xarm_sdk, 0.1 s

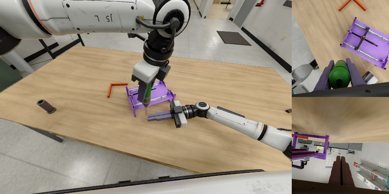R 395 -48 79, 0 98 -18, -100 0 0, 2. L 407 -23 247, 13 18 -98, 80 -61 -1, 36. Base. Head -5 50. Camera 147 -7 541, 64 -6 -76, -9 -100 0
right.set_servo_cartesian([395.1, -47.9, 79.4, 179.7, 79.7, -90.4])
right.set_gripper_position(11)
left.set_servo_cartesian([407.2, -22.8, 246.6, -179.6, -12.4, 52.7])
left.set_gripper_position(240)
base.move(0.0, 0.0, 0.0)
head.move(-5.0, 49.7)

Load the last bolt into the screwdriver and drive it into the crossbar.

right.set_servo_cartesian([395.3, -48.1, 79.5, 180.1, 79.7, -90.0])
right.set_gripper_position(0)
left.set_servo_cartesian([406.0, -22.6, 241.6, -179.6, -12.3, 52.8])
left.set_gripper_position(0)
base.move(0.0, -0.1, 0.0)
